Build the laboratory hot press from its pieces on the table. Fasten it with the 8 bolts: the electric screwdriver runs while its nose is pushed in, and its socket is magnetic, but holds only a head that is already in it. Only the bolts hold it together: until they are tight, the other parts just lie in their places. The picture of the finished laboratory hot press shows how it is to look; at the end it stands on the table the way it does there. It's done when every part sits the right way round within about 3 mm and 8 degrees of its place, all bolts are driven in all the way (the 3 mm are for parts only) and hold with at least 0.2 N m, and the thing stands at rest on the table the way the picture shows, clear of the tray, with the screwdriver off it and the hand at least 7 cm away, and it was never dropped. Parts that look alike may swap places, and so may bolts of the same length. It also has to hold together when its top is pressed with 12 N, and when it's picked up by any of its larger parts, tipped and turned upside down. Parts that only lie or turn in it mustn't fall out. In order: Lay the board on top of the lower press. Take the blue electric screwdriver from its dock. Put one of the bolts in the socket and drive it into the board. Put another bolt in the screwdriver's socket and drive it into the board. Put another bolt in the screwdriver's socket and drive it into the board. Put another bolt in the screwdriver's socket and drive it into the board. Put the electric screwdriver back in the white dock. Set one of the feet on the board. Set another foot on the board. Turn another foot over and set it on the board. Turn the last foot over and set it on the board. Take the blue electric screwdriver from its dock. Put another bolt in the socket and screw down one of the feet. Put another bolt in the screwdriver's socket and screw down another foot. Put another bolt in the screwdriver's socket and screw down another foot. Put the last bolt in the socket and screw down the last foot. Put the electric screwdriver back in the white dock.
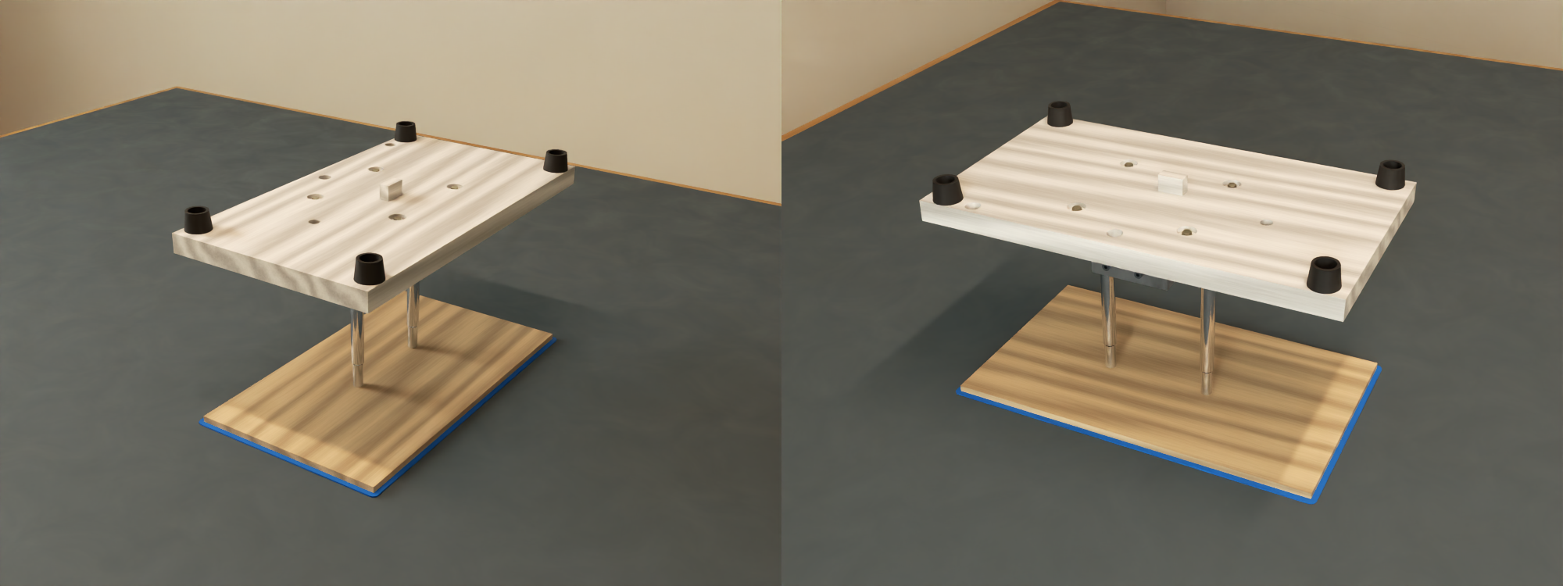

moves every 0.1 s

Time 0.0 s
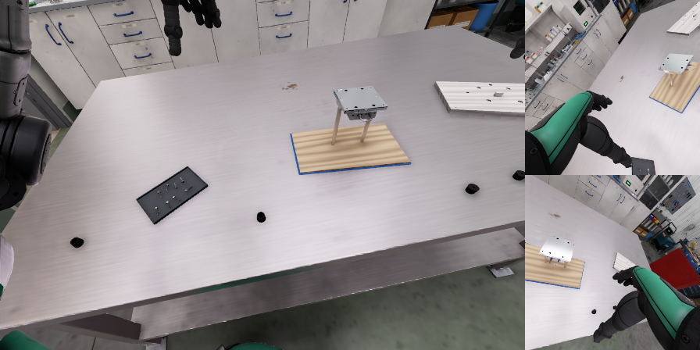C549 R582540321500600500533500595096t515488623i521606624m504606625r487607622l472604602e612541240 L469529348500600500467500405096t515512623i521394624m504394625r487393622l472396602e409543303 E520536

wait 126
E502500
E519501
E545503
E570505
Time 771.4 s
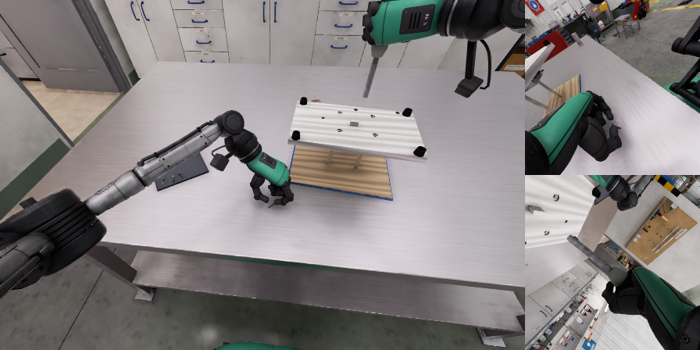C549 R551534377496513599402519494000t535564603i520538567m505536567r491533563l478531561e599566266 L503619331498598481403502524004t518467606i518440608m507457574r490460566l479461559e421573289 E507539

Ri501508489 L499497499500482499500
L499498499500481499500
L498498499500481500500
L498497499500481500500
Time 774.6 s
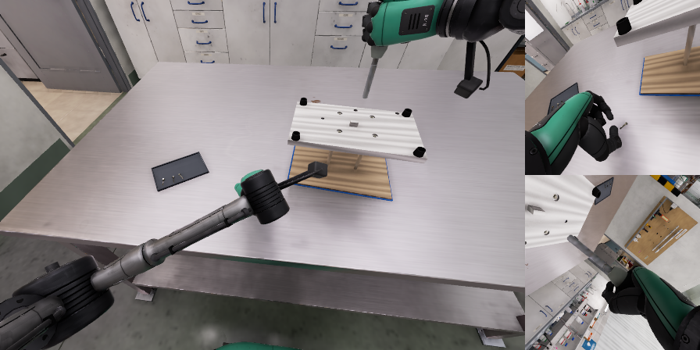C549 R551534377496513599402519494000t535564603i520538567m506536567r491533563l478531560e599566266 L500615330516598509539502408004t518467606i518440608m507457574r490460566l479461559e425592272 E507539

L500504500500497501500
Rr499509491 L500502499500499500500
L500500499
hold
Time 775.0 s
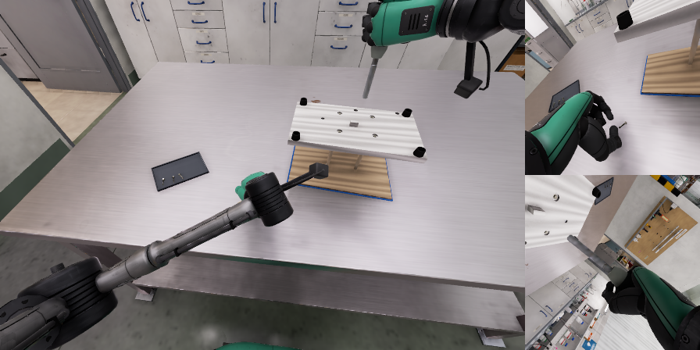C549 R551534377496513599402519494000t535564603i520538567m506536567r491533563l478531560e599566266 L500616330516598510542502409004t518467606i518440608m507457574r490460566l479461559e426593272 E507539

hold
Rr498509492
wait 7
Rr499509491
hold
hold
Rl500511487
hold
hold
hold
hold
Ri500508489
hold
hold
hold
Rl499510487
hold
hold
hold
hold
hold
hold
Ri501508490 L500500500
L502506500
Rr500509492 L503512501501499500500
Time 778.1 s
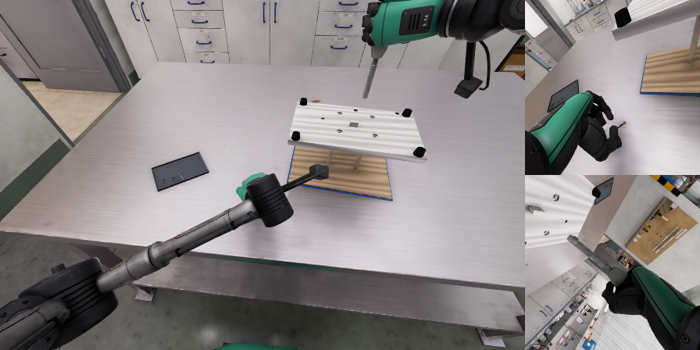C549 R551534377496513599402519494000t535564603i520538567m506536567r491532563l478531560e599566266 L500618330515598510542502409004t518467606i518440608m507457574r490460566l479461559e426593271 E507539

L503513501
L502511501
L500508500
L499506500500499500500
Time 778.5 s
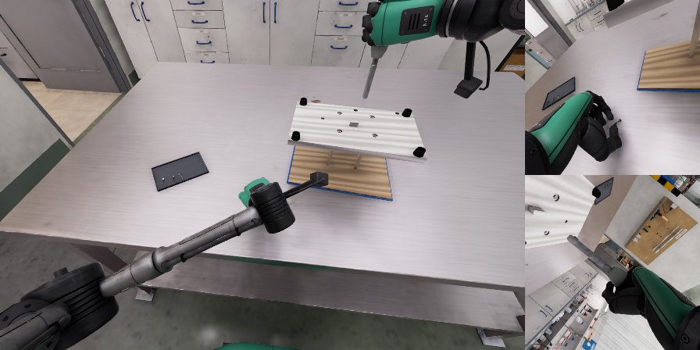C549 R551534377496513599402519494000t535564603i520538567m506536567r491533563l478531560e599566266 L501622330515598510543503410004t518467606i518440608m507457574r490460566l479461559e427594270 E507539

Rr499509492 L500505500
L501504499
L500502499
hold
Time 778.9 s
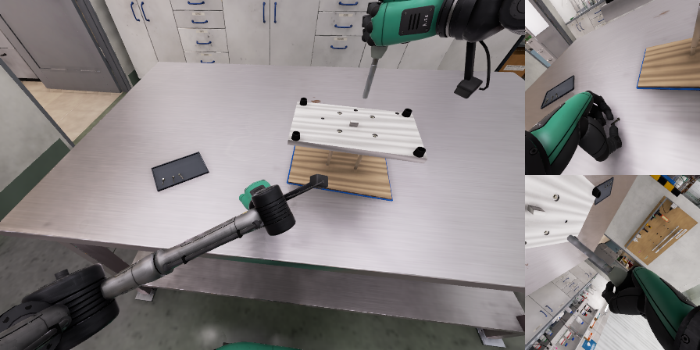C549 R551534377496513599402519494000t535564603i520538567m506536567r491533563l478531560e599566266 L501624330515598510544503410004t518467606i518440608m507457574r490460566l479461559e427594270 E507539

Rr498509491
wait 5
L500500500
L500501500
L500502499
L500502499
Rr499509492
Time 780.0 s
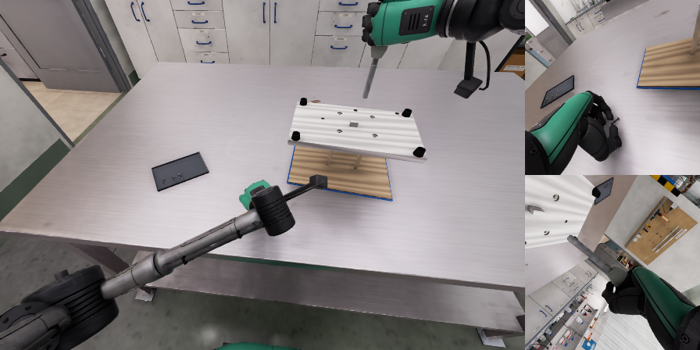C549 R551534377496513599402519494000t535564603i520538567m506536567r491533563l478531560e599566266 L501624330515598511544503410003t518466606i518440608m507457574r490460566l479461559e427594269 E507539

Lt499500501
Li500501499
Lt500497499i500504498m500500499r500500499l500500499
Rm499508492 L499502500t501495498i501506497m500500497r500500497l500500497
Li501504498m500500497
Ri501509490 Lt500498500i500502500m500500497r500500497l501500497
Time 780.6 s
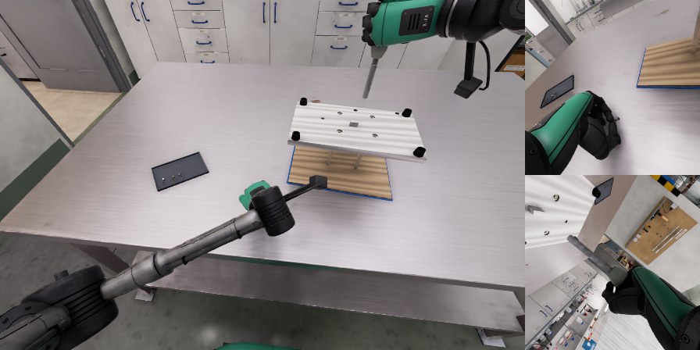C549 R551534377496513599402519494000t535564603i520538567m505536567r491533563l478531560e599566266 L501625330515598510544503410000t518462604i519445605m507457571r490460564l479461557e427594269 E507539

Lt500498500i500501500m500500497r500500497l501499498
Li500502500m500500497r500500497l501499498
Rm500508493 L500501500t499498500i500502500m500500497r500500497l500500498
Lm500500497r500500497l500500498
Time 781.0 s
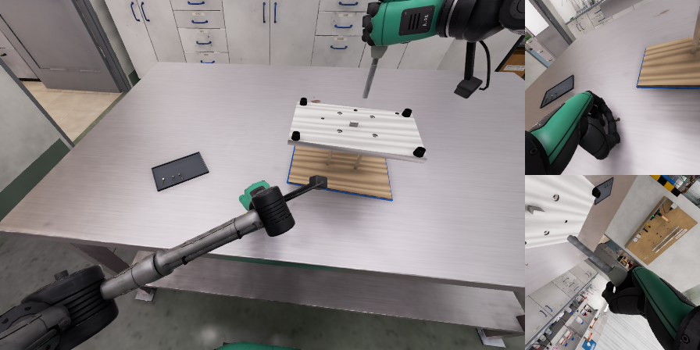C549 R551534377496513599402519494000t535564603i520538567m505536567r491533563l478531560e599566266 L501625330515598510544503410000t518460604i519446606m507457567r490460560l479460554e427594269 E507539

Lm500500497
Rr500509491 Lm500499498r500499499l500499499
L500502500t500498500i500502500
Li500503499r499499499l500499499
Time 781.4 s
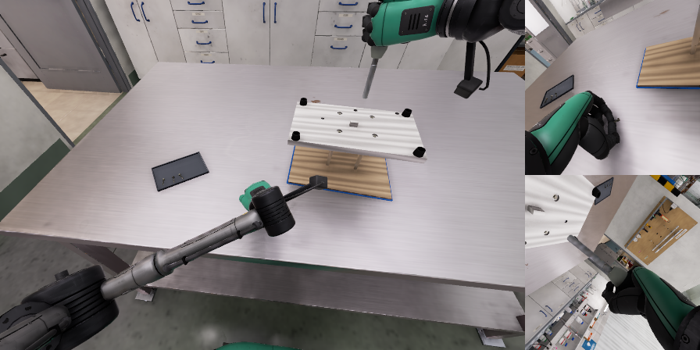C549 R551534377496513599402519494000t535564603i520538567m505536567r491533563l478531560e599566266 L501625330515598511544503410000t518460604i519447606m507456564r490459558l479459552e427594269 E507539

L499501500t500497500m500499499
Lr500499498l500499499
Rr499509492
Lt500497499r500499499
Lm500500499
Lr499499499
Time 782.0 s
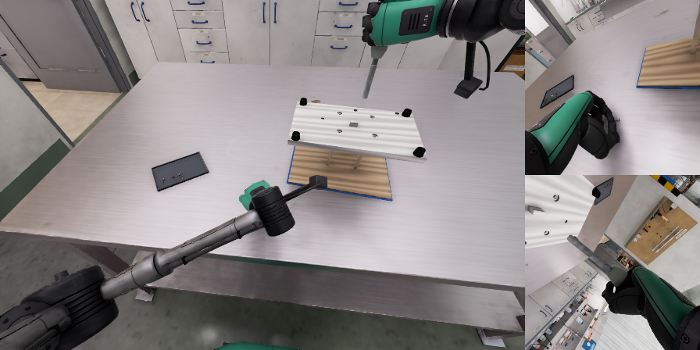C549 R551534377496513599402519494000t535564603i520538567m505536567r491533563l478531560e599566266 L501625330515598511544503410000t518460605i519447606m507455563r490458556l478458551e427594269 E507539

Rr498509491
hold
Le540533443
Rl499510487
Li501504498
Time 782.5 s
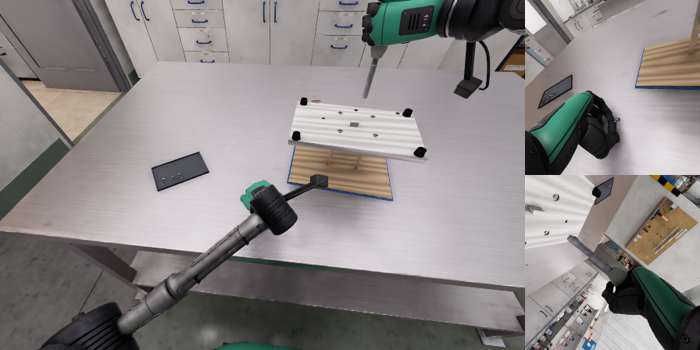C549 R551534377496513599402519494000t535564603i520538567m505536567r490532563l478531560e599566266 L502624330516598509543502410000t518460604i519446606m507455562r489457556l478458551e437602255 E507539

L498501500
L499499500
Rm500508493 L500497500t500497499
L500495500
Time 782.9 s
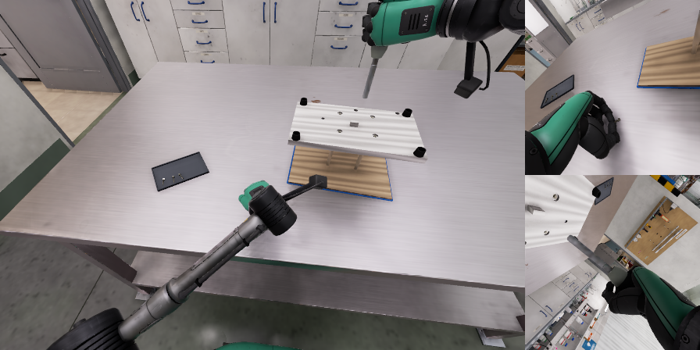C549 R551534377496513599402520494000t535564603i520538567m505536567r490532563l478531560e599566266 L501624330515598510544502410000t518460605i519447607m507455562r489457556l478458551e437602255 E507539

Rr499509492 L501494500
hold
L500498500
hold
hold
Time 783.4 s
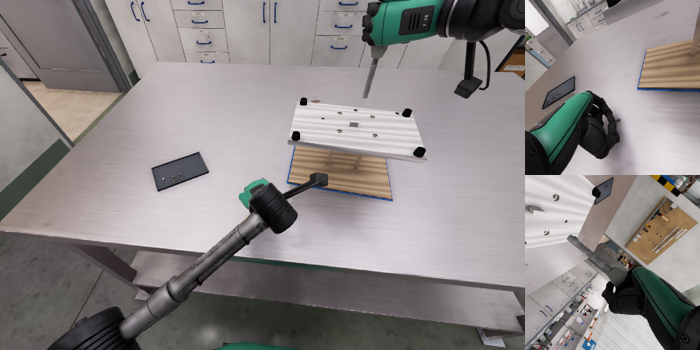C549 R551534377496513599402519494000t535564603i520538567m506536567r491533563l478531560e599566266 L501623330515598510544503410000t518460605i519447607m507455562r489457556l478458551e437602256 E507539

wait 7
Rr500509491
hold
hold
Rl500511487
R498499499500501500500 L500499499500501499500
R492499496500506500500r499509492 L499495499501503496500
R486500493500511501500 L498492500502506493500
